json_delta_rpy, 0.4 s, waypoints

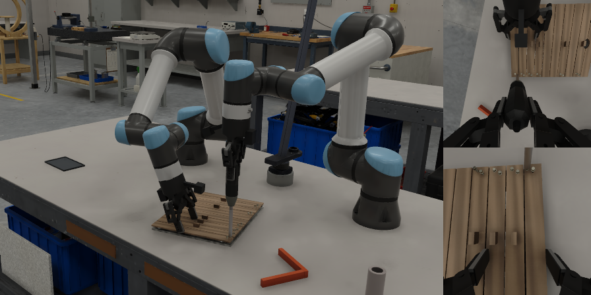R 545 45 30, -17 30 -94, 94 32 -6, 85. L 512 189 225, 1 -1 -100, -95 -32 -1, 35. Camera 1555 1042 698, -72 -62 -29, -66 75 3

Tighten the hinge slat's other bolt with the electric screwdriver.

{"right": {"position": {"x": -0.2, "y": 0.2, "z": -2.4}, "rotation": {"roll": 0.2, "pitch": -0.4, "yaw": 0.0}}, "left": {"position": {"x": 11.0, "y": -1.9, "z": 10.6}, "rotation": {"roll": 0.1, "pitch": 0.1, "yaw": 0.3}, "grip": 0.29}}
